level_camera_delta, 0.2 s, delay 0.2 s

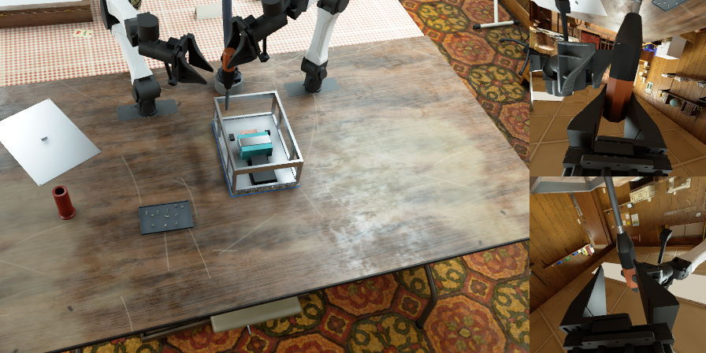R -74 1033 1189, 96 3 -29, 30 -7 95, 50. L -16 973 1184, -81 33 -49, 52 0 -85, 34. Camera 2071, 7 78 63, 100 -9 0

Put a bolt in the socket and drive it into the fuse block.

R498507462524517505500 L500500500500500500490
